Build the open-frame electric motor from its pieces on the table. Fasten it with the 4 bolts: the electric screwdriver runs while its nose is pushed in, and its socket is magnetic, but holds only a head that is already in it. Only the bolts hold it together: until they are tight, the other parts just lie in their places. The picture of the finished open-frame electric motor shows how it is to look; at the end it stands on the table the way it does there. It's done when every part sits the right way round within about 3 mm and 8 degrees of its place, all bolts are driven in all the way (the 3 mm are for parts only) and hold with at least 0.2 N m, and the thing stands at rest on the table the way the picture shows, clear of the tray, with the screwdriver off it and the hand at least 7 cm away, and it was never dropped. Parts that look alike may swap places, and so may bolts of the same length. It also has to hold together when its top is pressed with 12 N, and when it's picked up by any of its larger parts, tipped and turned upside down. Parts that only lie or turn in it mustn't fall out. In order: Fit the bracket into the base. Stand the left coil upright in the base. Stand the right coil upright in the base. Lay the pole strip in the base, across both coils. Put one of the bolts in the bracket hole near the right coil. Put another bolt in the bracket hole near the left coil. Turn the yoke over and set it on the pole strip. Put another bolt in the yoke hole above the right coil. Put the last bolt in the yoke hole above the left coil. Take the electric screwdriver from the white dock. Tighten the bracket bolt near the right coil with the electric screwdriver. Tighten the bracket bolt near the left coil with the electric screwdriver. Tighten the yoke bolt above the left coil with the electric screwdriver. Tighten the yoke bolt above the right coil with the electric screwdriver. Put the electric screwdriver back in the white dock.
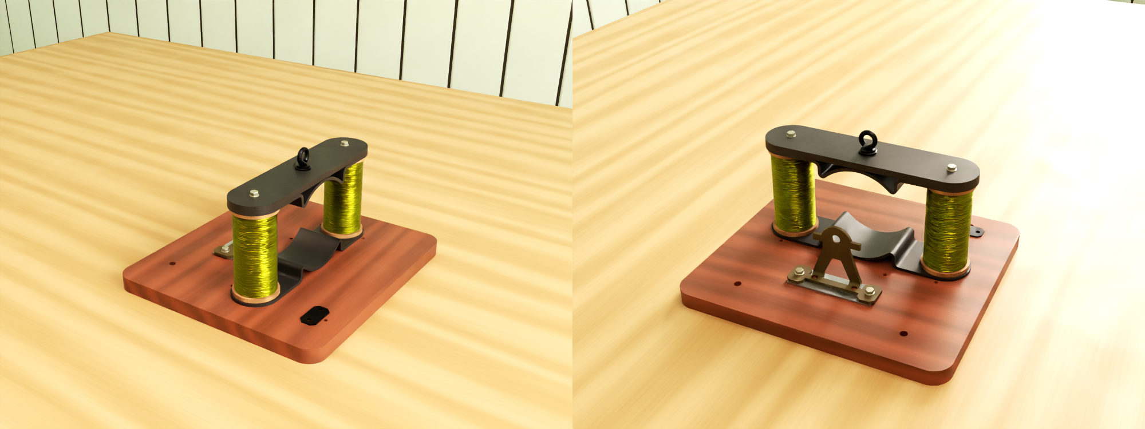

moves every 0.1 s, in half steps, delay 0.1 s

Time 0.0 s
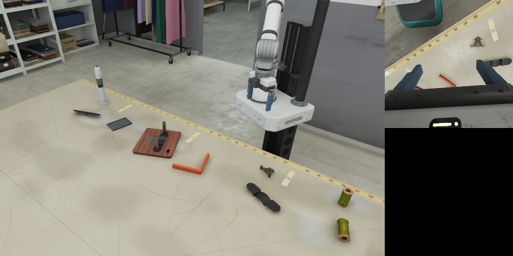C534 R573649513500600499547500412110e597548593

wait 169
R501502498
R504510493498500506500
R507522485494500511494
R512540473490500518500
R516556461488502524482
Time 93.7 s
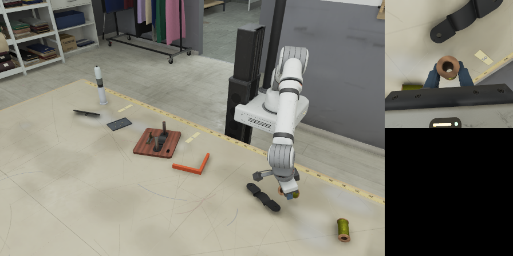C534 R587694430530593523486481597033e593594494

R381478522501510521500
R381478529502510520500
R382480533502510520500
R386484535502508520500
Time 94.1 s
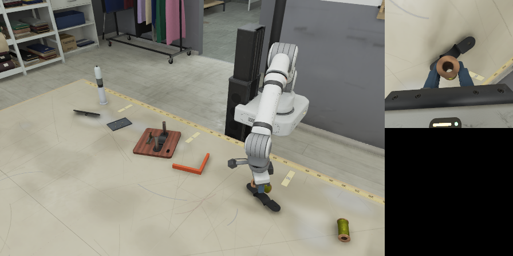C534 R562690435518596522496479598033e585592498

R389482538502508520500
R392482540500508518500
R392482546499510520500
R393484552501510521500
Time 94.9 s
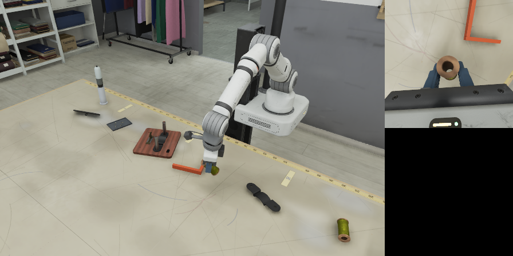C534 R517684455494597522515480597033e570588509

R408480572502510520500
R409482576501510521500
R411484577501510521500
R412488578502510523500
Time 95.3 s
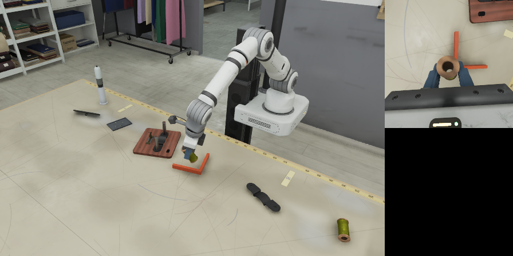C534 R497680470482596523525482595033e565584517

R414490582502510523500
R419490586501512524500
R424490590501512524500
R428490594502512525500
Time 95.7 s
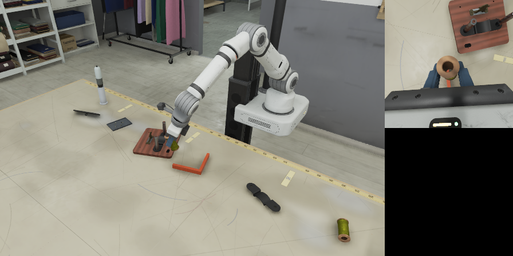C534 R479678487468591525536487592033e560581525

R430490595501514530500
R435494592502516533500
R444500584503516531500
R457504568503514528500
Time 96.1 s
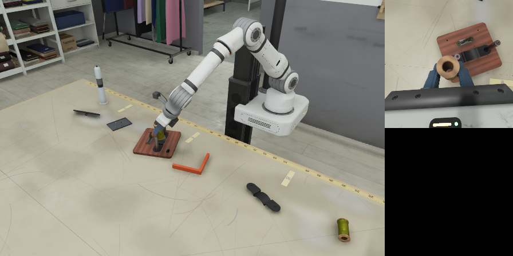C534 R464677506453583530547495588033e557579533

R473512545501510521500
R485518524500506513500
R495518509501502506500
R500514503
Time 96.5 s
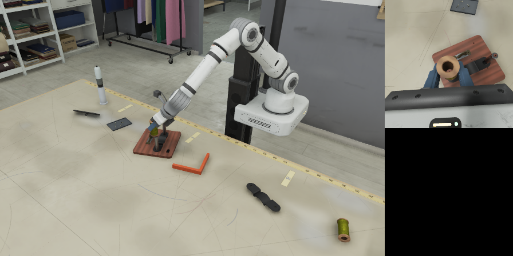C534 R459680515445576534553501585033e555580535

hold
R501502498
hold
hold
R500498500
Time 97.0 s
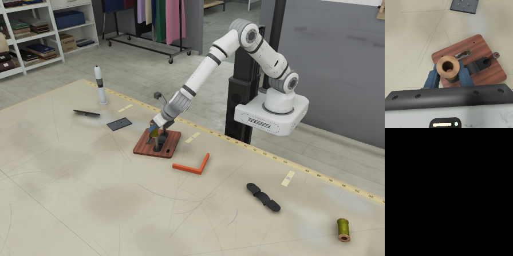C534 R459682515445576534553501585033e554581535

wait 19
R503500500
R506502499
R506506499502500501500
R506508499
R506510499
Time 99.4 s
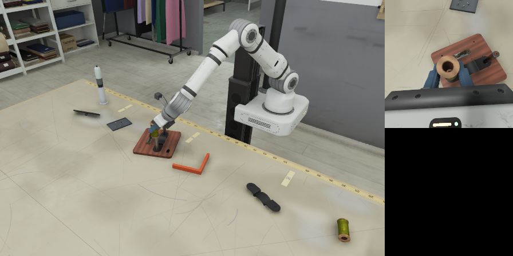C534 R459683515445576534553501585033e554581535

R503506500
R502508501
hold
hold
hold
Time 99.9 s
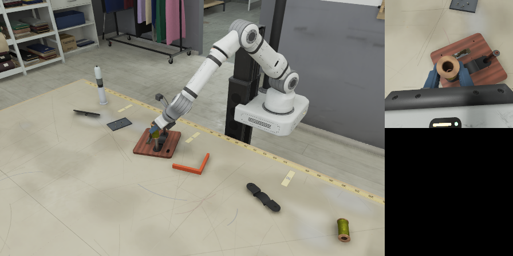C534 R460684515444575534553501585033e554581534

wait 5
R502506501
R504506501
hold
R507504501
hold
R503502500
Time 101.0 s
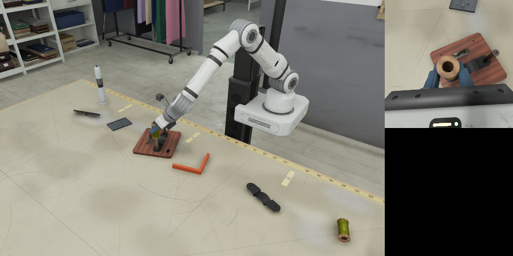C534 R460684515444575534553501585033e554581534

R502498501
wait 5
R503498500
R503500500
hold
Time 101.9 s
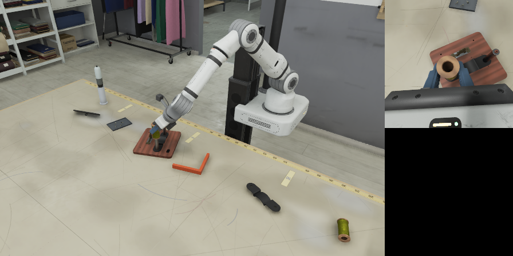C534 R460684515444576534553501585033e554581534

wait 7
R503500500
R503502500
hold
hold
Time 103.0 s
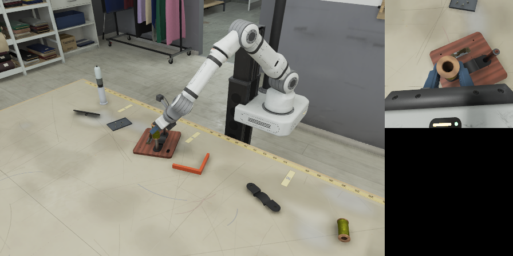C534 R460685515444575534553501585033e554581534

hold
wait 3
R503500500
R503508500
R500522500
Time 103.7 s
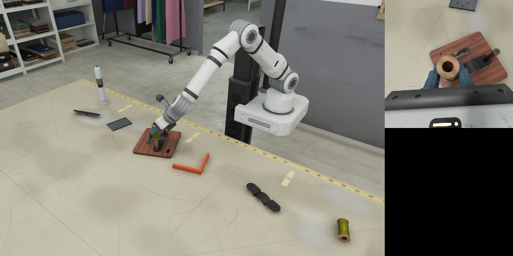C534 R460685515444575534553501585033e554581534

R500536500
R500546500
R500550500
R500550500
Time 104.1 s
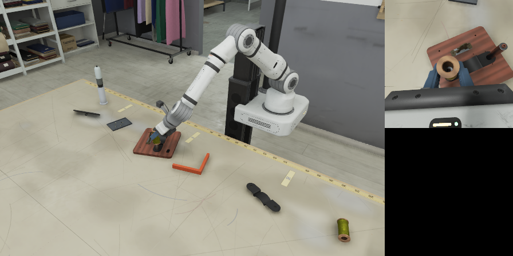C534 R460693515444576534553500585033e551585532

R499540502
R499530502
R499516502
R499510502
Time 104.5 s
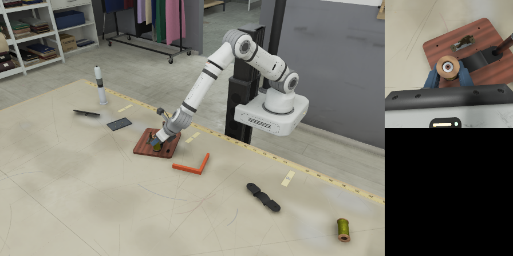C534 R460701515444576534553500585033e548590530

hold
hold
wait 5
R499504502498500499514
R499504502498500499513
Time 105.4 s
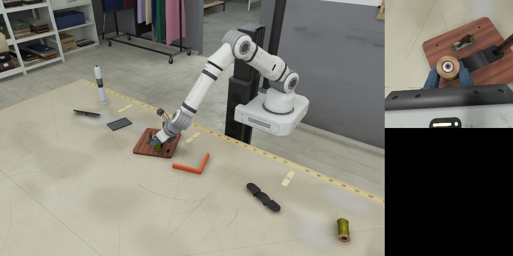C534 R460702515444576534553500585033e548590530

hold
hold
hold
hold
hold
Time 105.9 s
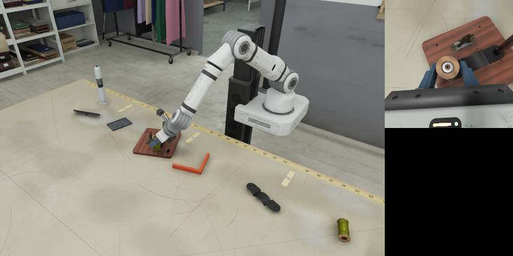C534 R460702515445576534553501585046e547591530

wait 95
R505494497
R512486492
R521472487502502501500
R526466485499506504500
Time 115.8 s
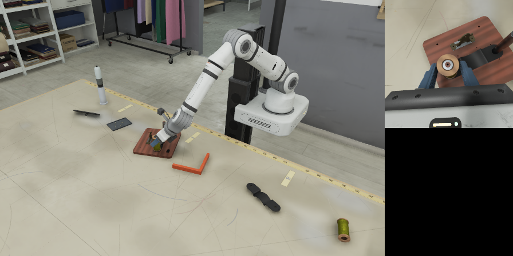C534 R462700514445576534553501585046e548589530

R524462486494516511500
R519466490489528520500
R514470493486542530500
R509476495484550536504
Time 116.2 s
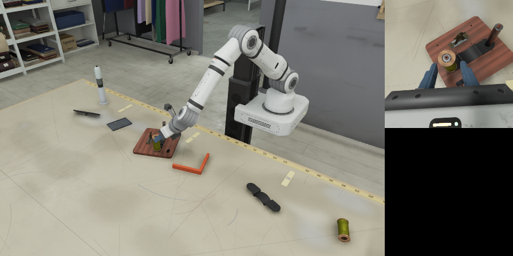C534 R466693511442572538564511576046e553585529

R509480495482554537500
R512484495481556539500
R514484493481556539500
R516486493481556539500
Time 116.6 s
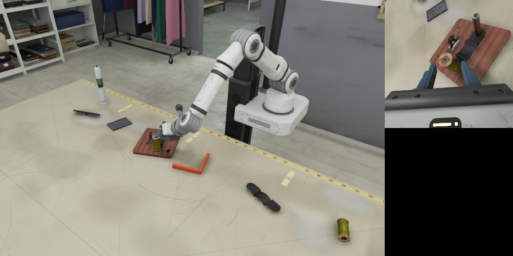C534 R468689510442563552581540542050e555587524

R516488493481556539500
R519490492481554539500
R520492491481554539504
R520492488480556540500
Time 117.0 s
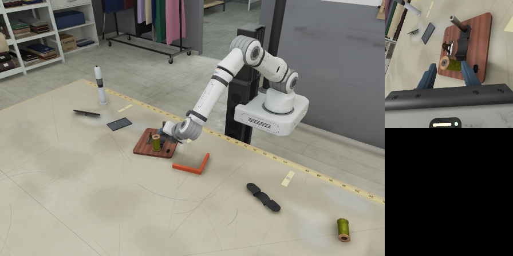C534 R472686509449556565576566502050e555592519

R520496488480556540500
R520498488480556538500
R523500488480556538500
R523502488481556539500
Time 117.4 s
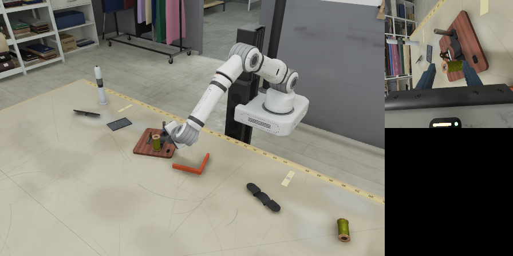C534 R476685506463555575548581465054e554598515

R523504488481554539500
R521506487481554539500
R520508488480556538500
R520512488480556538500
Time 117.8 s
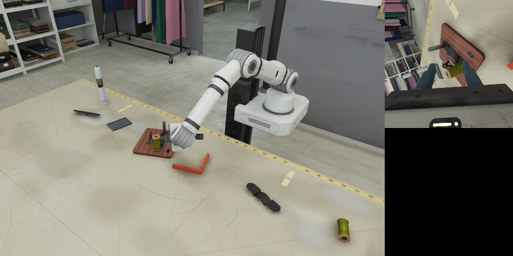C534 R481686504478558579505581442054e552603513

R517514488481556539500
R517516488481554539500
R513518490481552536500
R511516493482548534500
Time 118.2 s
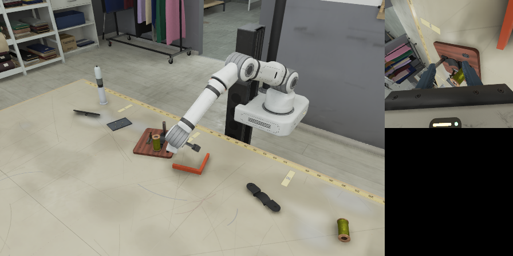C534 R485689502493565575459567438054e550607512

R507512495487538525500
R505508497492524516500
hold
hold
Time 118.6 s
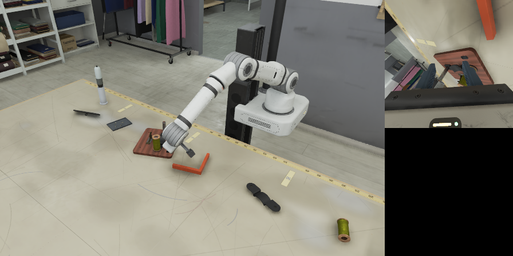C534 R486692501499571570435553446054e549607514

R501500498500500500500
hold
hold
B501500500
B504500500
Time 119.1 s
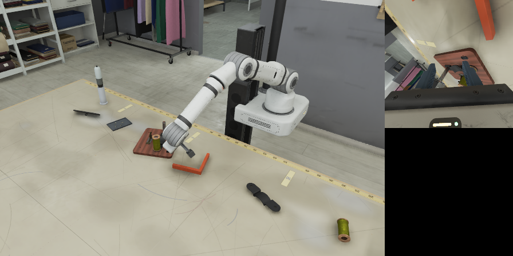C534 R486692501499571570435553446054e549607514

B510500500
B516500501
B521500501
R501498498 B527500502
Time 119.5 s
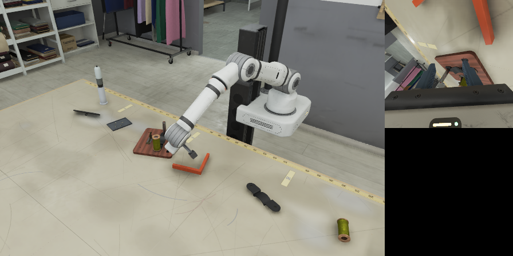C534 R488692499499571570435553446054e552607511

R503498497 B533500502
B538500503
R503500497 B543500504
R503500497 B548500505
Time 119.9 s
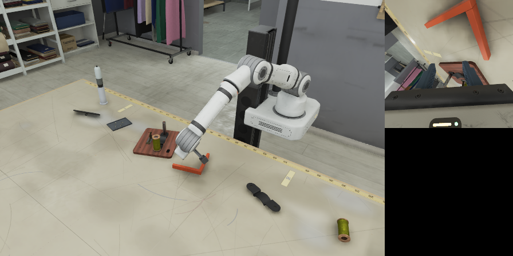C534 R500692490499571570435553446054e563607503

R504500495500498500500 B552501506
R504500495 B555501506
B558501505
B561500505
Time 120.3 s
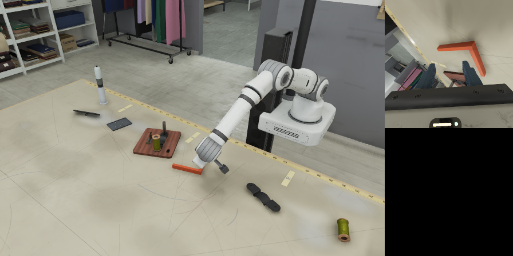C534 R518692476498571570436553444054e581607490

B563500505
B565501506
B566501507
R504498498 B566500506
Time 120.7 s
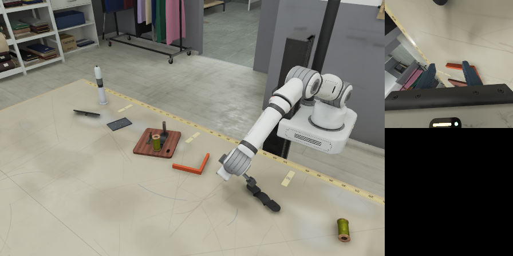C534 R540692460497571570436553444054e602607474

B566500505
R500500500 B565501506
B564501507
B562501506
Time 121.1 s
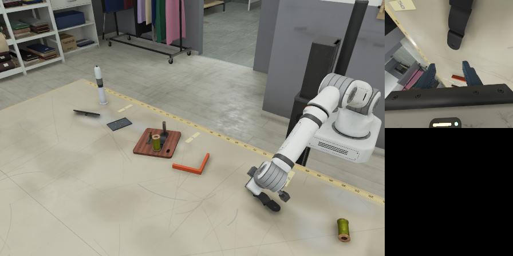C534 R564692443497571570437553444054e626606458

B560500505
R499500502 B557500505
B553500506
B549501506
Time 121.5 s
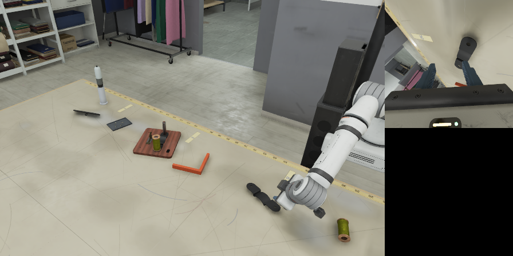C534 R585692428496571570437553443054e647607443

B545501505
B540500504
R499500502 B535500504
B530500504
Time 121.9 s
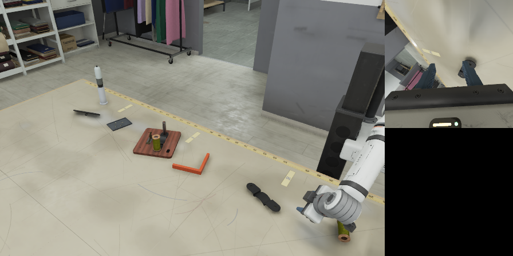C534 R601692416496571570437553443054e663607432

B524500504
B518500504
R497500503 B512500504
B506500504
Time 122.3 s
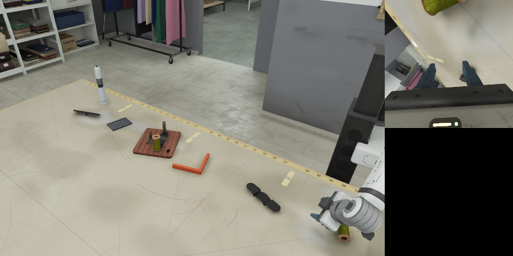C534 R610692410496571570438553443054e672606426

hold
hold
hold
hold
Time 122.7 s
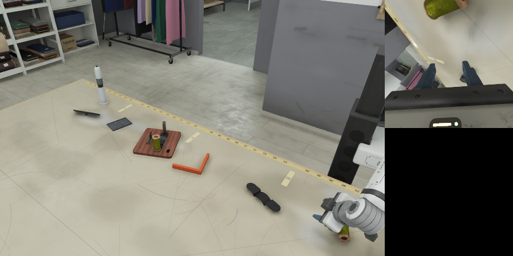C534 R611692410496571570438553443054e673606425

hold
hold
hold
hold
hold
hold
B500500500
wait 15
R504500498500504503500
R508500496502512507500
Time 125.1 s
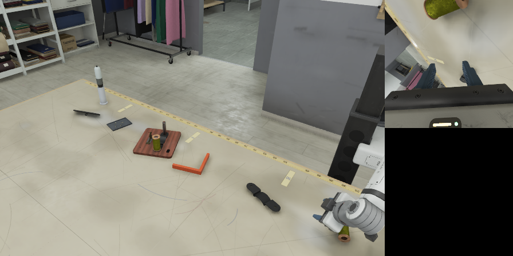C534 R611692410496571570438553443054e673606425

R516500490504526517500
R524502483508540525500
R531502479510548532500
R535504477512554536500
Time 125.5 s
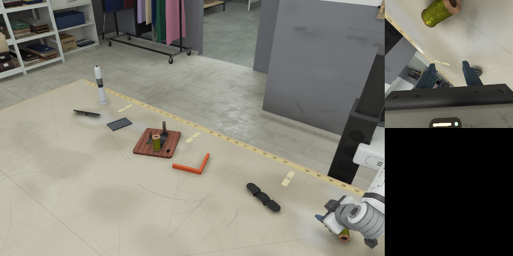C534 R614692408501569573423547456054e673609423

R536504478511556537500
R539506478511558537500
R537504476511558537500
R536504475510556534500
